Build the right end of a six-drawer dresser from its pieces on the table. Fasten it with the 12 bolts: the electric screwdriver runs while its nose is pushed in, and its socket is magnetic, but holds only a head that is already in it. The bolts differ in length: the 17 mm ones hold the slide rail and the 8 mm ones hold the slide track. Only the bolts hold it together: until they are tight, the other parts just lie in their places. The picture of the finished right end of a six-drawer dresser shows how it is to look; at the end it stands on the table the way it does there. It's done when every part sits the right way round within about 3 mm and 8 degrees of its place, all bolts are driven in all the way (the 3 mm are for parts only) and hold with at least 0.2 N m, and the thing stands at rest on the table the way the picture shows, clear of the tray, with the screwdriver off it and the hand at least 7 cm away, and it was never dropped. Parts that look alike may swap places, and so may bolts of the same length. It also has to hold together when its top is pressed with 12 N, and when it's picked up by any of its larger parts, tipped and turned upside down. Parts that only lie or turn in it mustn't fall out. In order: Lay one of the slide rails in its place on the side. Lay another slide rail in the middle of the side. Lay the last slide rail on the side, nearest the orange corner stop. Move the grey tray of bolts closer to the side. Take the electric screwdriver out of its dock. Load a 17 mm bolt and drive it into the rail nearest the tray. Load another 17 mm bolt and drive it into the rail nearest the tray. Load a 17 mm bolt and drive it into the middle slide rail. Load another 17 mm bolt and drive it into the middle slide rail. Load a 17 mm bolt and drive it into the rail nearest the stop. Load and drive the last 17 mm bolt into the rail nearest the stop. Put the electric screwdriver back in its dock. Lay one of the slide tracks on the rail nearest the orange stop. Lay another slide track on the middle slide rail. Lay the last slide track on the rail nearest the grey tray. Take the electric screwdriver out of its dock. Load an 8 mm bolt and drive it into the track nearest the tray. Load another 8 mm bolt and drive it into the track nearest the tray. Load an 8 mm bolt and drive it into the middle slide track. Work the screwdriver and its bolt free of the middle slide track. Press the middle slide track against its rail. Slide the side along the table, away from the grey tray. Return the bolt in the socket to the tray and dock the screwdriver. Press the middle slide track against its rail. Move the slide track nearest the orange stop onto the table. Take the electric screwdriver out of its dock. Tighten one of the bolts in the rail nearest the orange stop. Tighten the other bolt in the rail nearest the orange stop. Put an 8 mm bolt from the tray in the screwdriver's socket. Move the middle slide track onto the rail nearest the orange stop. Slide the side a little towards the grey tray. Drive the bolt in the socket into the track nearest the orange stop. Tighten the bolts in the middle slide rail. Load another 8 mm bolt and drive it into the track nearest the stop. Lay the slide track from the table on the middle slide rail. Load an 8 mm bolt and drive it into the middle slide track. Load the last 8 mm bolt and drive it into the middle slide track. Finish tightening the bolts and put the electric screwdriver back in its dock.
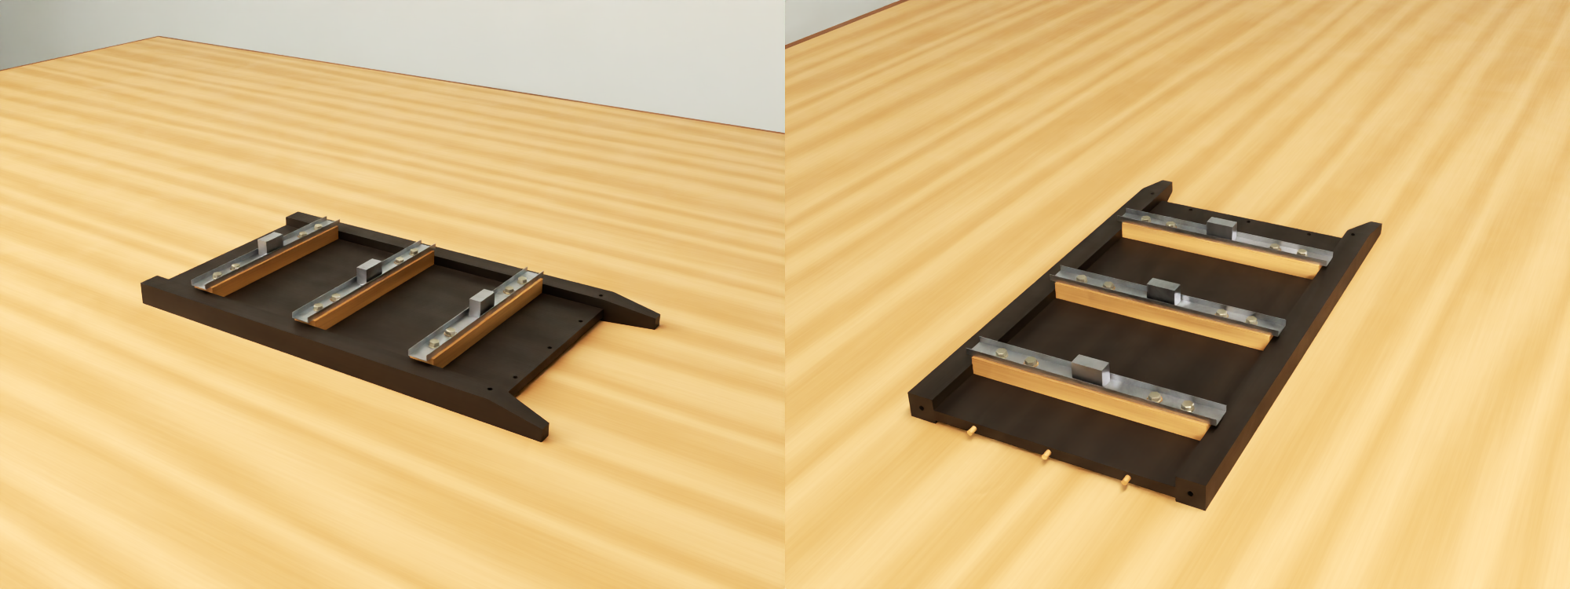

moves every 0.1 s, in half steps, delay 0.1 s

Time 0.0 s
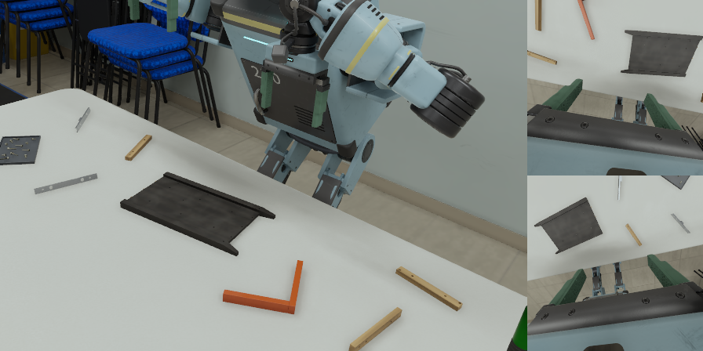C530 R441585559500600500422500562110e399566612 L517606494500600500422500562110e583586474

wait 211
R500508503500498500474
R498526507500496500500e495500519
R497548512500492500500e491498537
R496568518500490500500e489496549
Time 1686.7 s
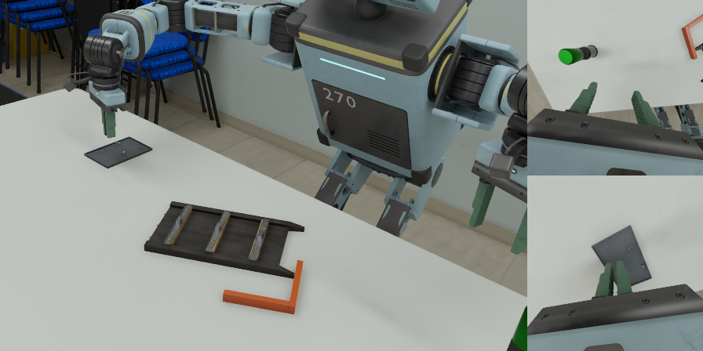C530 R411659565500600500440500580008e442596635 L589612412499600499448501585062e651581452

hold
hold
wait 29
R505500496500498500514 L494504505501502502460
R518500481500494500500 L479510519501504504460
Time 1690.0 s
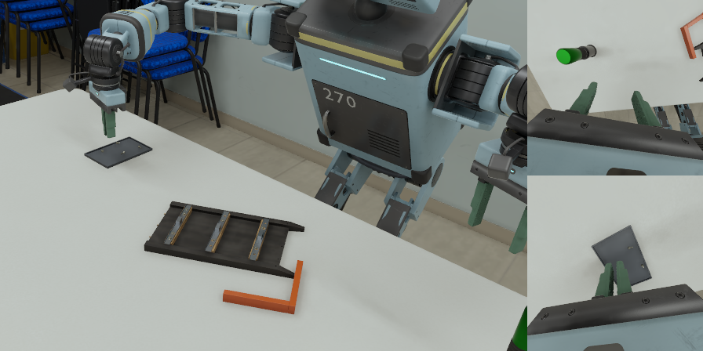C530 R411659565500600500440500580008e442596635 L588612412499600499448500585062e651581452

R536500464500488500500 L462520535502508509460
R554498450500484500500 L447532552503514513460e506506501
R569494438500480500500 L437538565502518516468
R577492429500478500500 L430538573501518517500
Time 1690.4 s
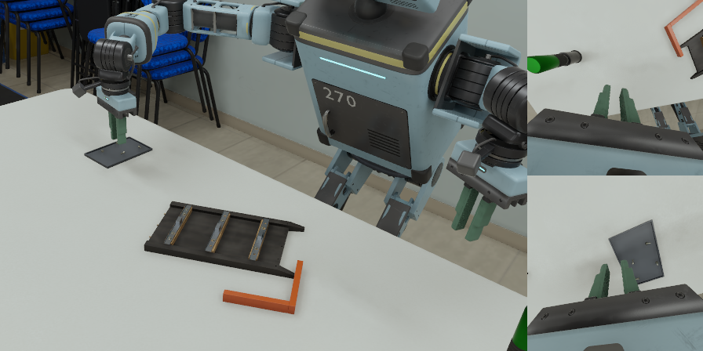C530 R420659556500600500433500574022e440596631 L579617421491600501455495589011e651583452

R577492427502476499500 L428538574501520517500
R576492425500476500500 L427534575500520520500
R579496425500476500500 L427534575500520520500e487508493
R578500428499478498500 L429534571499518518500
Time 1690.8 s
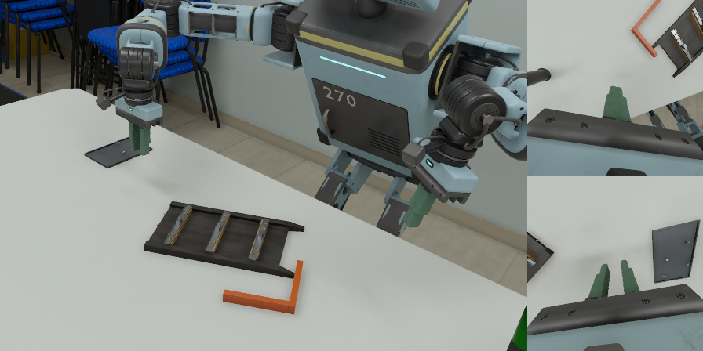C530 R437657540500600500421500561022e438596619 L564625437479598503469490595000e650586451

R578500428499478498500 L428536570499518518500
R576502432500476500500 L428542570499520518500
R578496431500476500500 L429542571498520520500e469514489
R578496431500478500500 L432538572496518521500
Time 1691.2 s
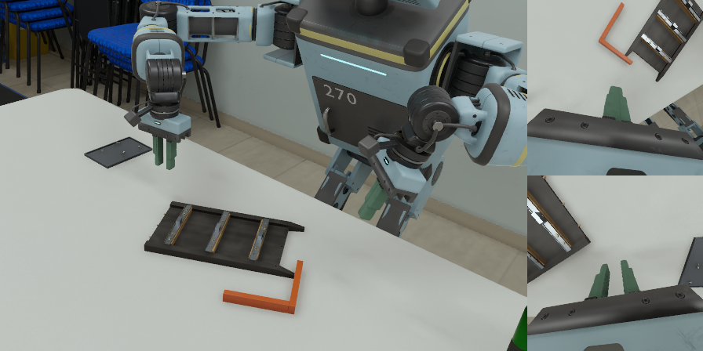C530 R453657525500600501411500546022e438596602 L548634452467594506484488598000e644588449

R581498429500476500500 L431534574496518521500
R581502431500476500500 L430536573498518520500e450518486
R578498431499478498500e524498415 L427534572496516521500
R577498437499480498500 L426532574495516519500
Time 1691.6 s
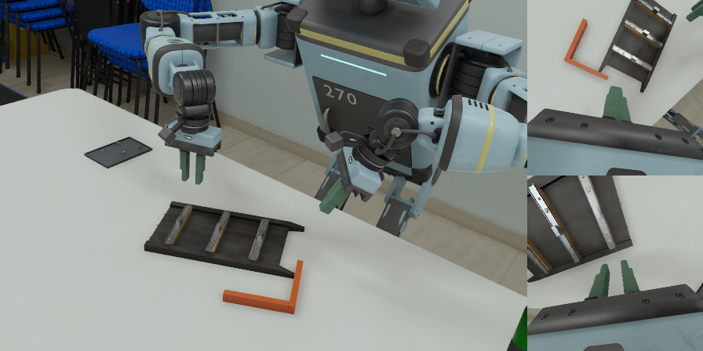C530 R471657510500600501405500530022e441597583 L533642468455589509499490599000e635592447

R570498443497482500500 L424528575493518521500
R556522464500488500500 L427534575493516521500
R540532479500494500500 L429534571493514521500
R528538491 L433534563494512518500e428534503
